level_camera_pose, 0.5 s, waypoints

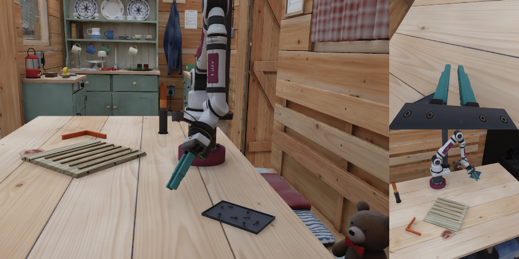R -45 326 825, -44 71 -55, -41 38 83, 16. Camera 1149, 1 22 98, 100 -2 0
R489581456456571445459538583016

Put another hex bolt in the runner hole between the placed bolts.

R508584449470567432415514551016
